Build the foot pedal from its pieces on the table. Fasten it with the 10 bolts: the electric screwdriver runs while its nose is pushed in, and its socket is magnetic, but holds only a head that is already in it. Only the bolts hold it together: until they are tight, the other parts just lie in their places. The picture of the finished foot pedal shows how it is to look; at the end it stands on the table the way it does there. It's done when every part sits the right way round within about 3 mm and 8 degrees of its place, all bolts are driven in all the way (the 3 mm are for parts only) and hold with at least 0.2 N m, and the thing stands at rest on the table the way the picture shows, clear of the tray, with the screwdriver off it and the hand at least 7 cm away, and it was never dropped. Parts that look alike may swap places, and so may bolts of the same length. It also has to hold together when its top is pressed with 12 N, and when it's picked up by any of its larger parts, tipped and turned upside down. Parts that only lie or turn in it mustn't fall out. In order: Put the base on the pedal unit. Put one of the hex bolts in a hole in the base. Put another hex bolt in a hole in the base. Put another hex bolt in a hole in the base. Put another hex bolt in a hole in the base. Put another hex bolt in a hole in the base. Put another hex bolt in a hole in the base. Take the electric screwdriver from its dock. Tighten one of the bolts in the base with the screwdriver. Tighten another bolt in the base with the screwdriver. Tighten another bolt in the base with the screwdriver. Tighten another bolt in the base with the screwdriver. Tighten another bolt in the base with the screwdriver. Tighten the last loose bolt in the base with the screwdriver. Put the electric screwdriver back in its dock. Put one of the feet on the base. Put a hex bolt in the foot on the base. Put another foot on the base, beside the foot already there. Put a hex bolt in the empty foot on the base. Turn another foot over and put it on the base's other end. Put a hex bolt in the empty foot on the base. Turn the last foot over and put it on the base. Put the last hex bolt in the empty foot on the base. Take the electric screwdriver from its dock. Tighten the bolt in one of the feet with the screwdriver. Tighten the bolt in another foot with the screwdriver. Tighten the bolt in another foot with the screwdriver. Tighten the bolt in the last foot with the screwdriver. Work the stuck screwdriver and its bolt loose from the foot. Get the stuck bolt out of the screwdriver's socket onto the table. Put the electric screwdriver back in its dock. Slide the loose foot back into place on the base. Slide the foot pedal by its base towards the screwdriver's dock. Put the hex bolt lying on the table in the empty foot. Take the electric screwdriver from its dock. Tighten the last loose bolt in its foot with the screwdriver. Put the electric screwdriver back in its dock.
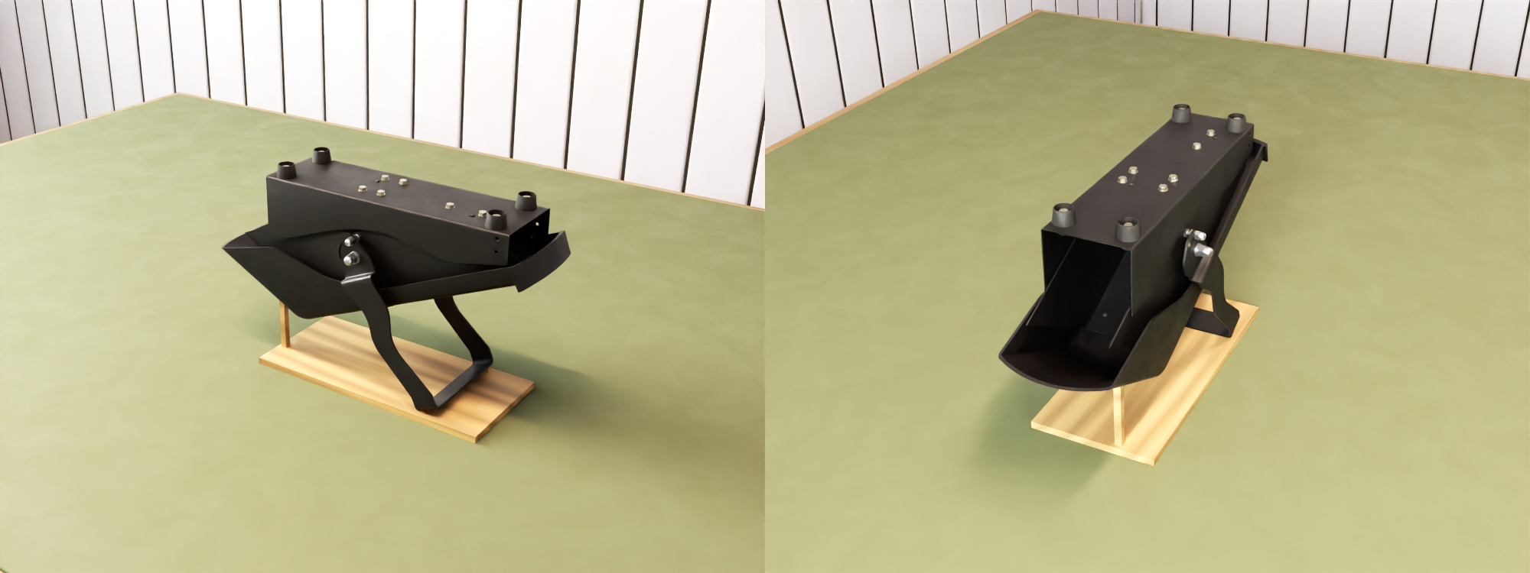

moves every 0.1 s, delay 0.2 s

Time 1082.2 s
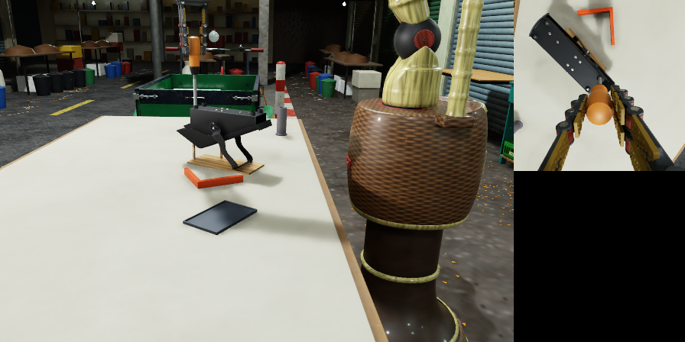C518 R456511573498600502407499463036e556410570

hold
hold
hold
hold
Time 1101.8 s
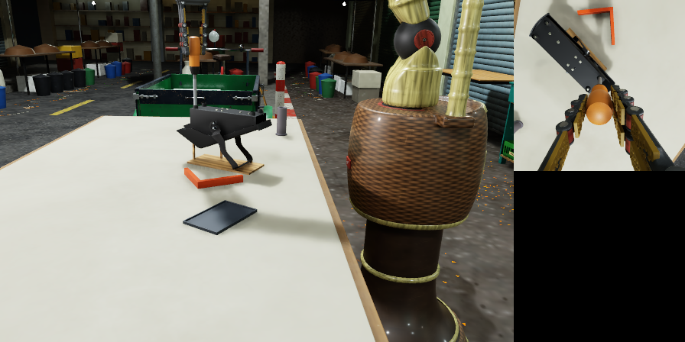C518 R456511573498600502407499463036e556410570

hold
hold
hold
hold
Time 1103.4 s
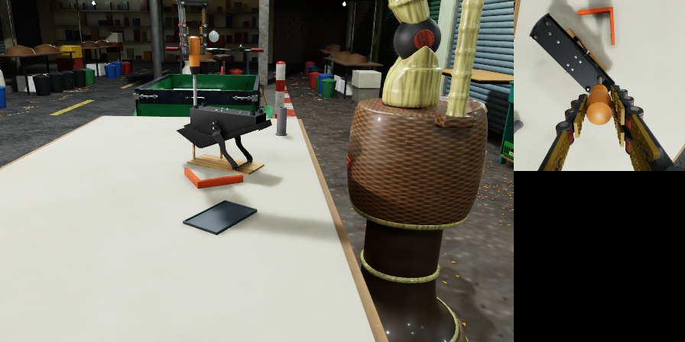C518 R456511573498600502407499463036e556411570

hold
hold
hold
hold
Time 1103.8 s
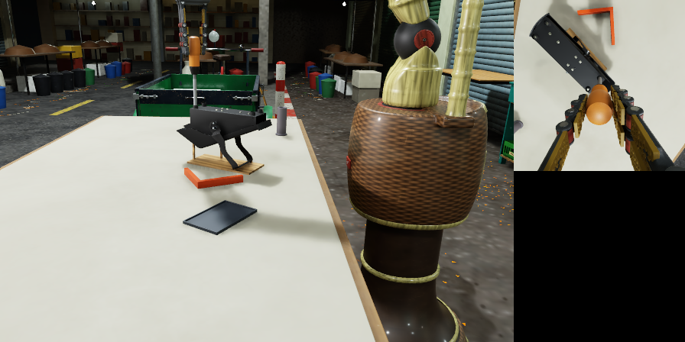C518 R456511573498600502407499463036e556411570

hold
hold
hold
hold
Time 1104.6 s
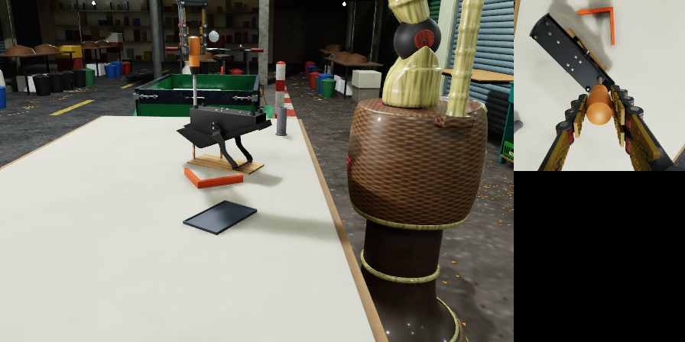C518 R456511573498600502407499463036e556411570

hold
hold
hold
hold
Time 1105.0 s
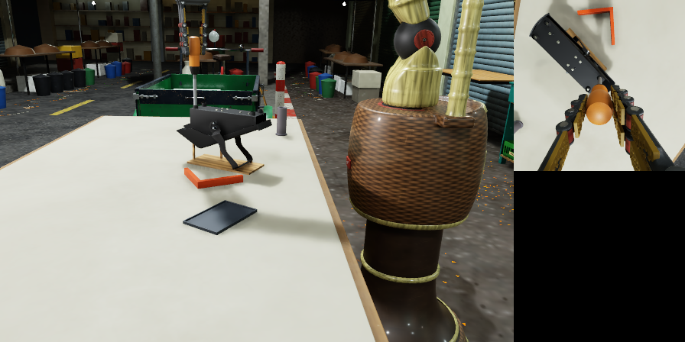C518 R456511573498600502407499463036e556411570

hold
hold
hold
hold
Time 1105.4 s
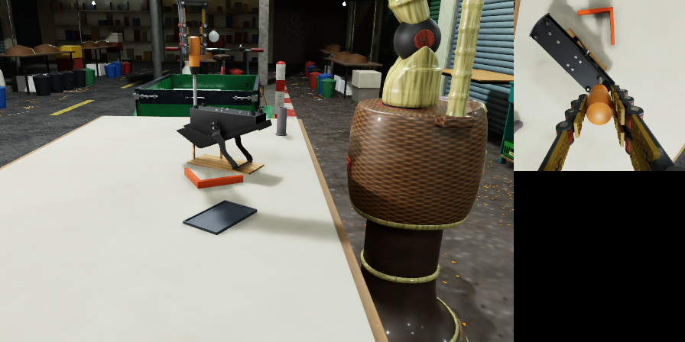C518 R456511573498600502407499463036e556411570

hold
hold
hold
hold
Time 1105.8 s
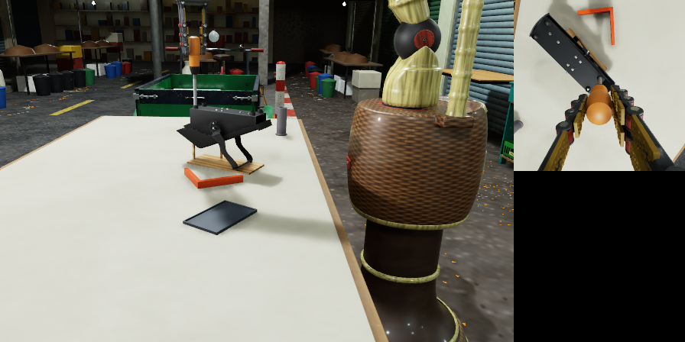C518 R456511573498600502407499463036e556411570

hold
hold
hold
hold
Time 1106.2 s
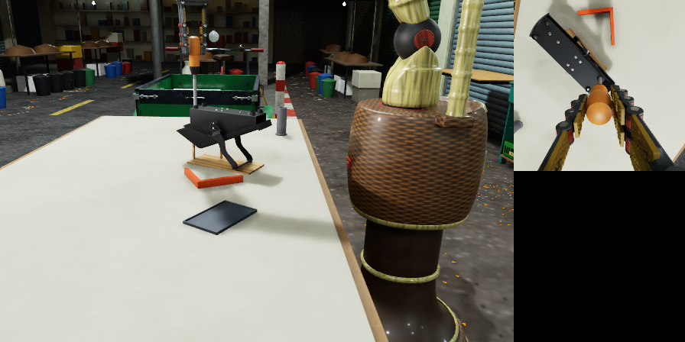C518 R456511573498600502407499463036e556410570

hold
hold
hold
hold
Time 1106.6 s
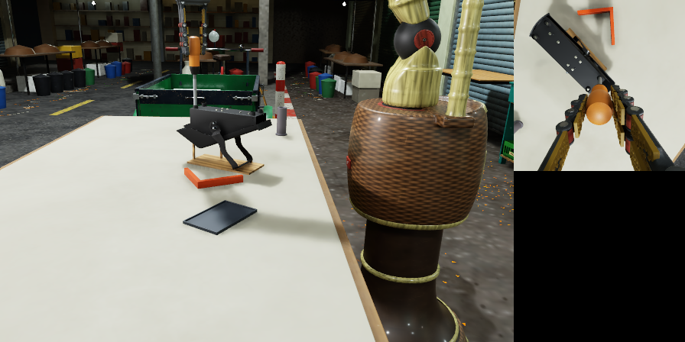C518 R456511573498600502407499463036e556411570

hold
hold
hold
hold
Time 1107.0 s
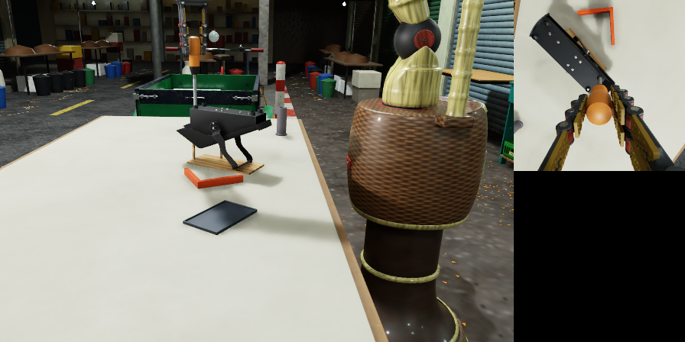C518 R456511573498600502407499463036e556411570

hold
hold
hold
hold
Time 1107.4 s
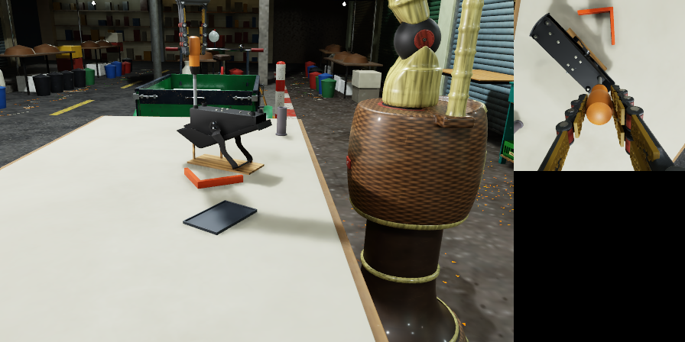C518 R456511573498600502407499463036e556411570

hold
hold
hold
hold
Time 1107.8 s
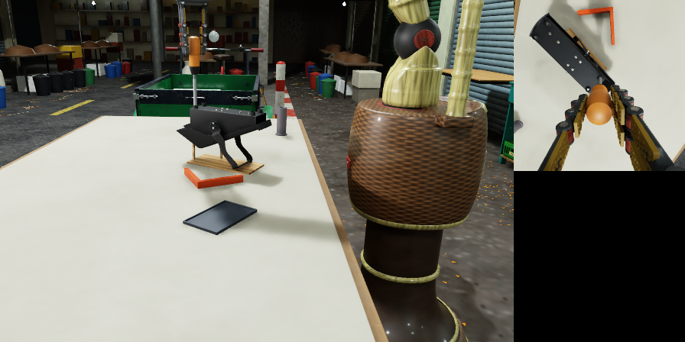C518 R456511573498600502407499463036e556410570

hold
hold
hold
hold
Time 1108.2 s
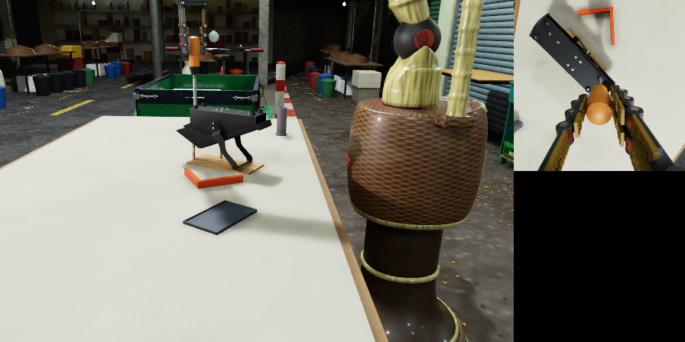C518 R456511573498600502407499463036e556411570

hold
hold
hold
hold
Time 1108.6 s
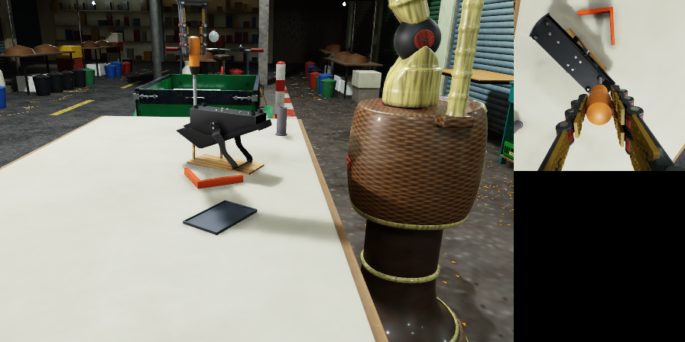C518 R456511573498600502407499463036e556411570

hold
hold
hold
hold
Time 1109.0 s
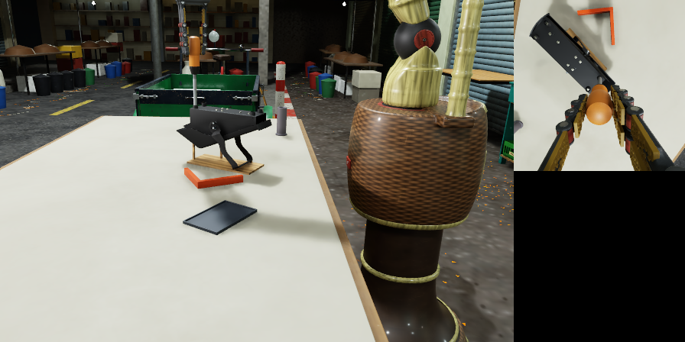C518 R456511573498600502407499463036e556410570

hold
hold
hold
hold
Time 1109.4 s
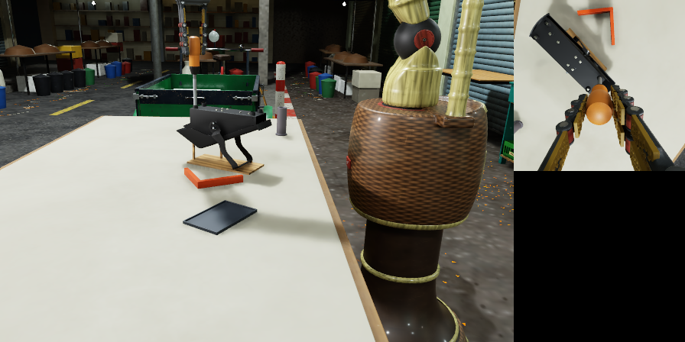C518 R456511573498600502407499463036e556411570

hold
hold
hold
hold
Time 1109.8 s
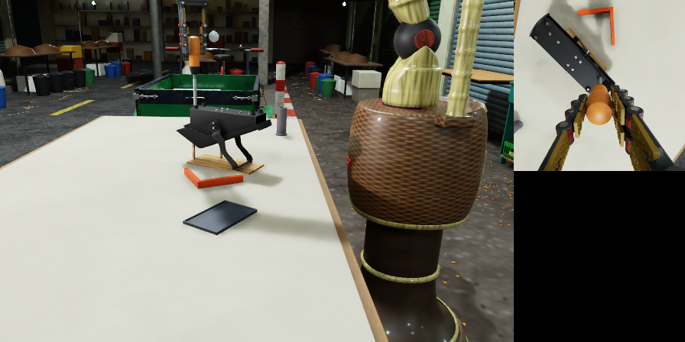C518 R456511573498600502407499463036e556411570

hold
hold
hold
hold
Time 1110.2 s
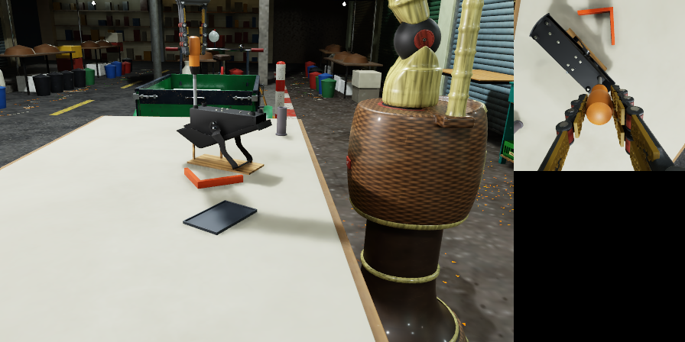C518 R456511573498600502407499463036e556411570

hold
hold
hold
hold
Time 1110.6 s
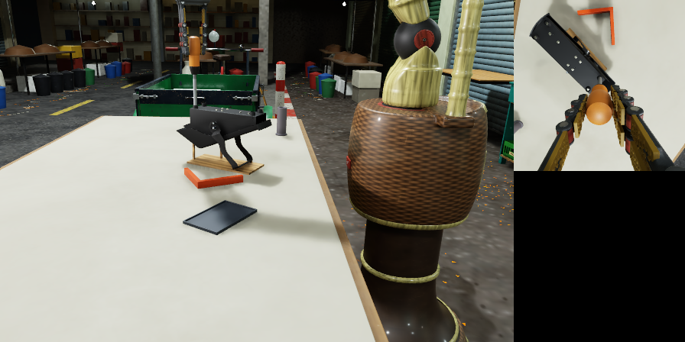C518 R456511573498600502407499463036e556411570

hold
hold
hold
hold
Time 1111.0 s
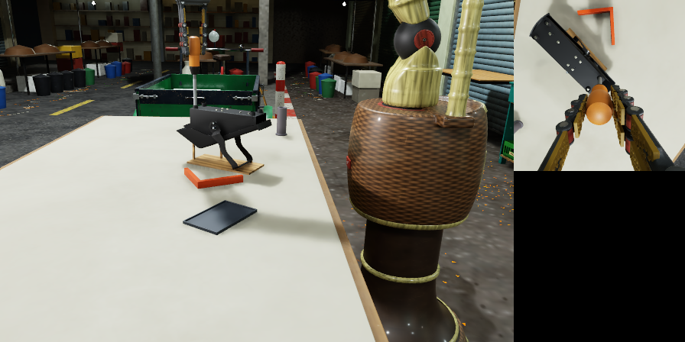C518 R456511573498600502407499463036e556411570

hold
hold
hold
hold
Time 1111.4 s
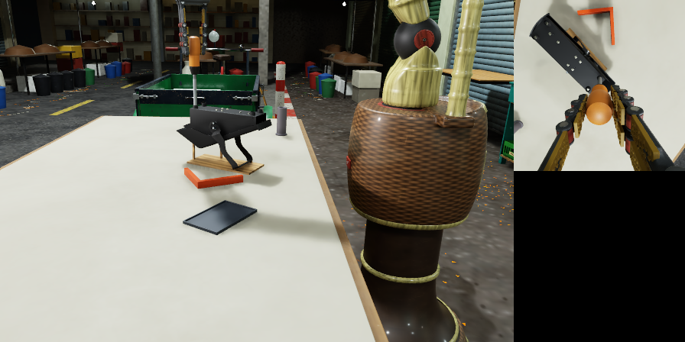C518 R456511573498600502407499463036e556411570

hold
hold
hold
hold
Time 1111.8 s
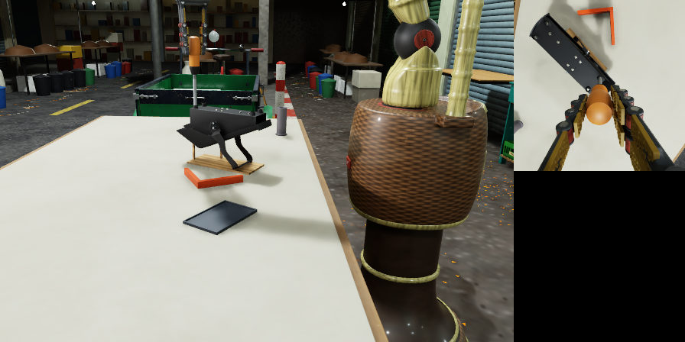C518 R456511573498600502407499463036e556411570

hold
hold
hold
hold
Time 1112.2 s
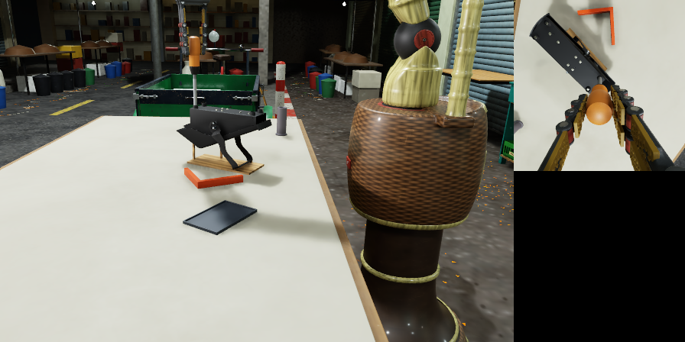C518 R456511573498600502407499463036e556411570

hold
hold
hold
hold
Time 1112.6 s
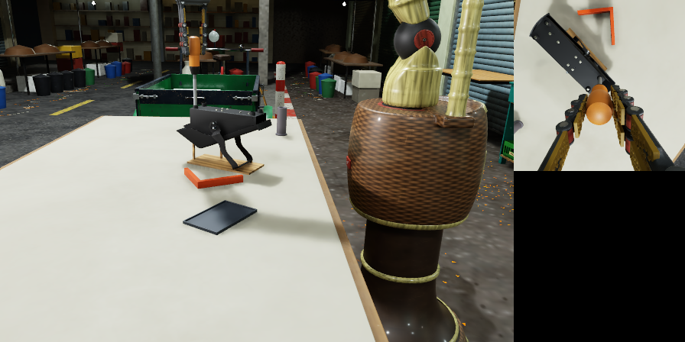C518 R456511573498600502407499463036e556411570

hold
hold
hold
hold
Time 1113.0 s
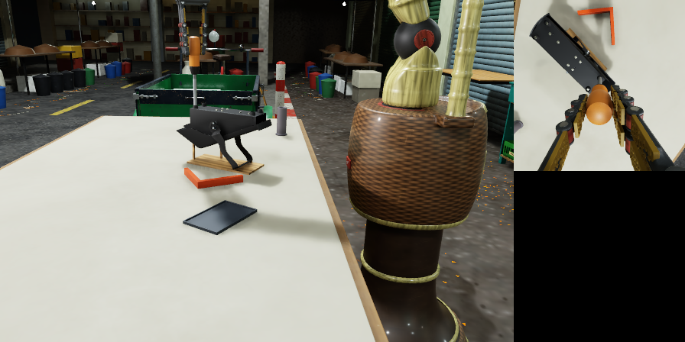C518 R456511573498600502407499463036e556411570

hold
hold
hold
hold
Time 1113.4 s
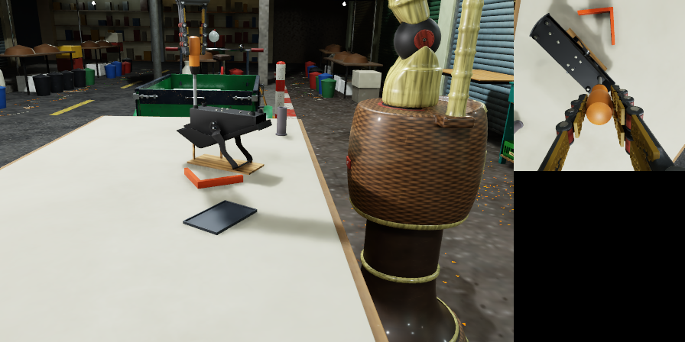C518 R456511573498600502407499463036e556411570

hold
hold
hold
hold
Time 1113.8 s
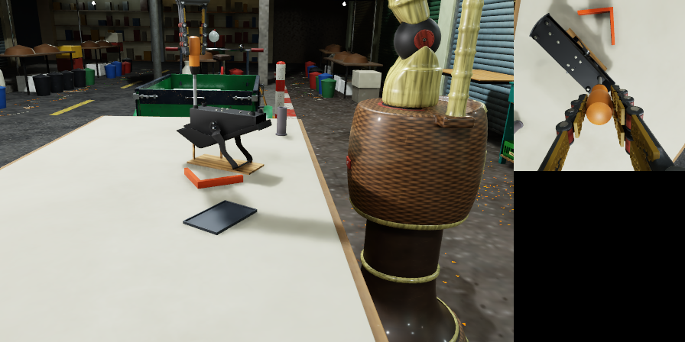C518 R456511573498600502407499463036e556411570

hold
hold
hold
hold
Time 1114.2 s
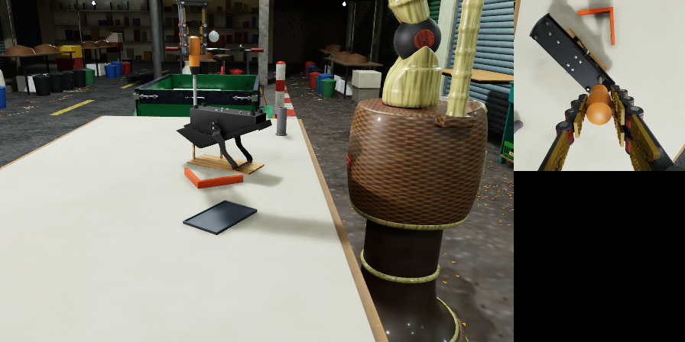C518 R456511573498600502407499463036e556411570

hold
hold
hold
hold
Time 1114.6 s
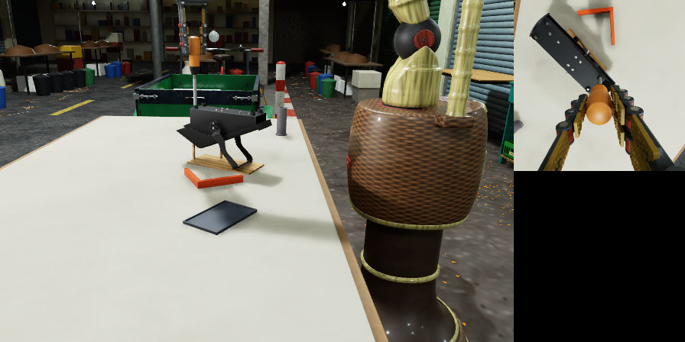C518 R456511573498600502407499463036e556411570

hold
hold
hold
hold
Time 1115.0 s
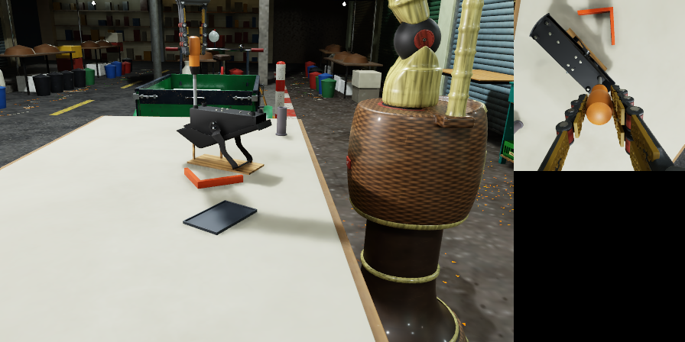C518 R456511573498600502407499463036e556411570

hold
hold
hold
hold
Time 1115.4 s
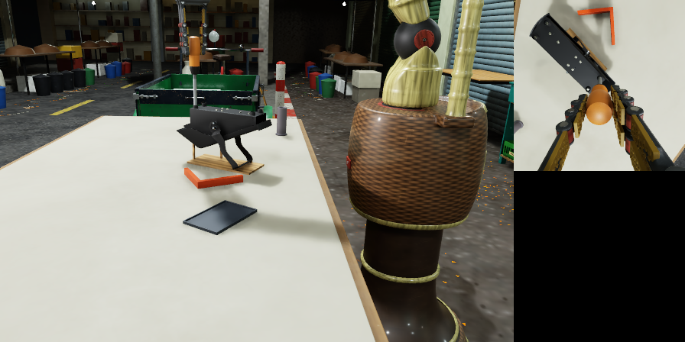C518 R456511573498600502407499463036e556411570

hold
hold
hold
hold
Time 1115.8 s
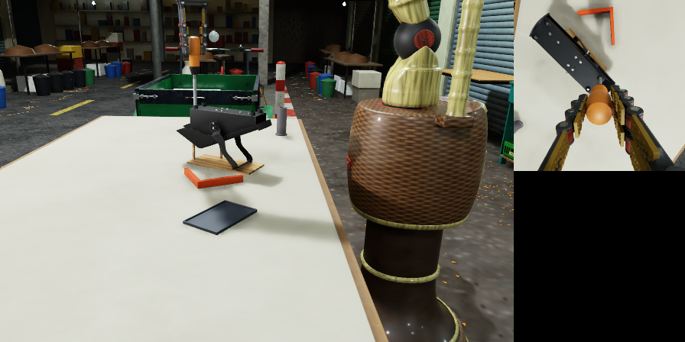C518 R456511573498600502407499463036e556411570

hold
hold
hold
hold
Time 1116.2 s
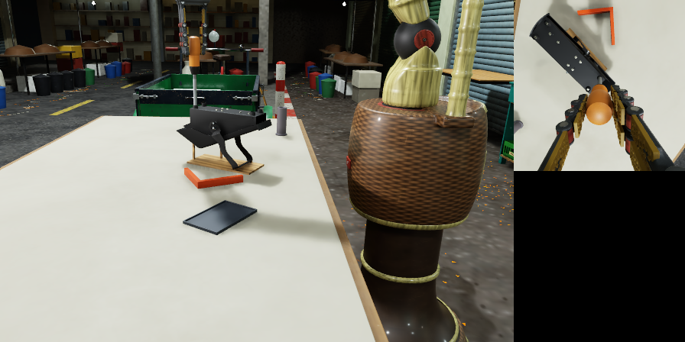C518 R456511573498600502407499463036e556411570

hold
hold
hold
hold
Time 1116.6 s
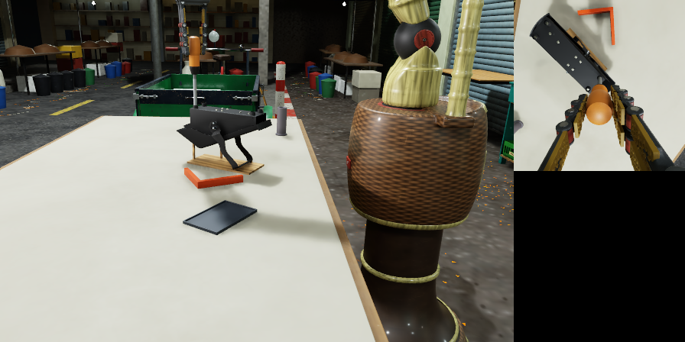C518 R456511573498600502407499463036e556411570

hold
hold
hold
hold
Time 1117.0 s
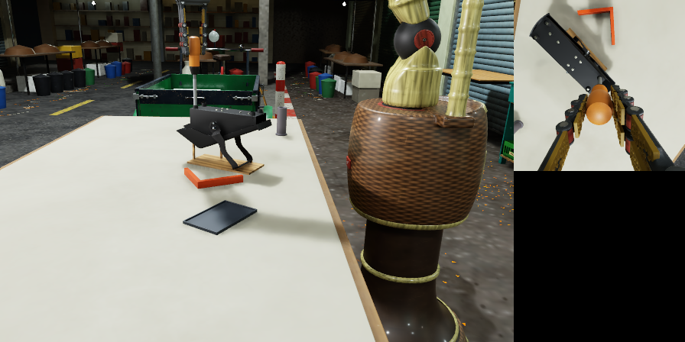C518 R456511573498600502407499463036e556411570

hold
hold
hold
hold
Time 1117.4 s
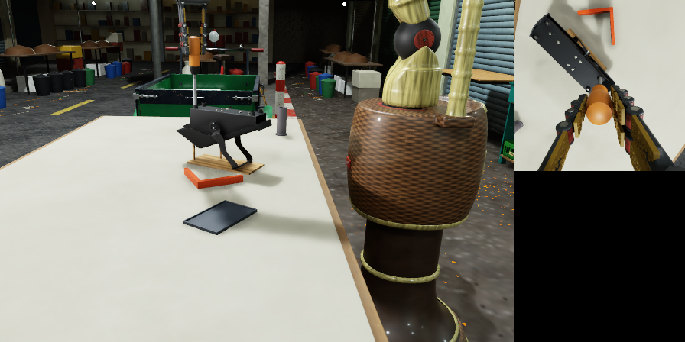C518 R456511573498600502407499463036e556411570

hold
hold
hold
hold
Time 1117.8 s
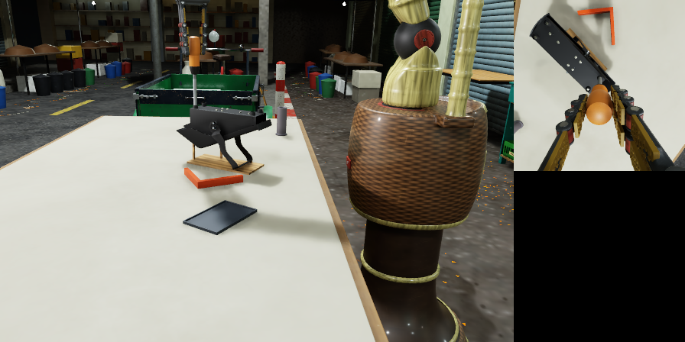C518 R456511573498600502407499463036e556411570

hold
hold
hold
hold
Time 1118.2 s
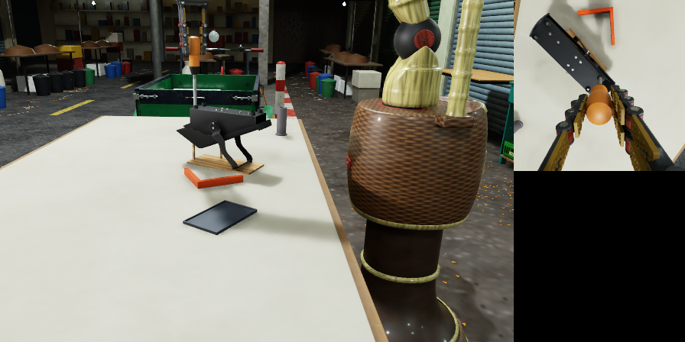C518 R456511573498600502407499463036e556411570

hold
hold
hold
hold
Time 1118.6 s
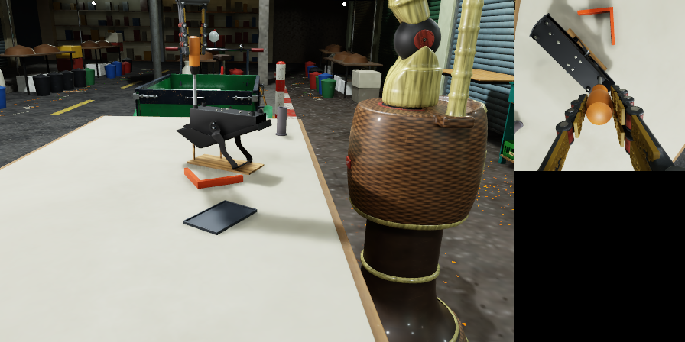C518 R456511573498600502407499463036e556411570

hold
hold
hold
hold
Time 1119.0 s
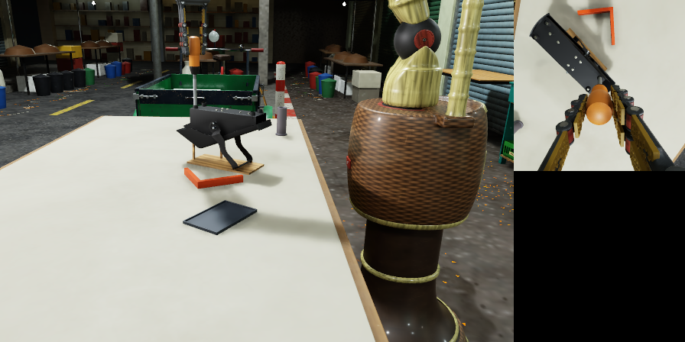C518 R456511573498600502407499463036e556411570

hold
hold
hold
hold
